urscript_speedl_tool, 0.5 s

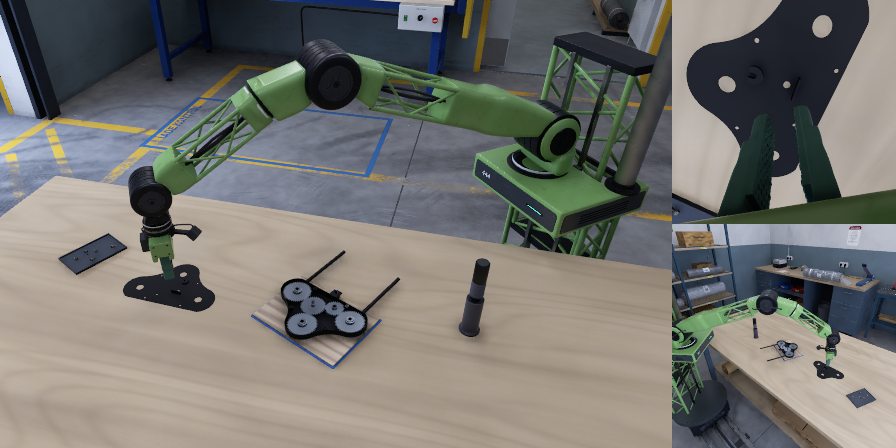R -405 871 992, 0 100 0, 29 0 -96, 19. Base. Camera 923, 0 59 81, 100 0 0

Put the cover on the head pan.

speedl(in_tool([-0.011, 0.012, 0.037, 0.01, -0.01, 0.98]), a=5)
rq_move(207)
set_base([0.000, 0.000, 0.000])
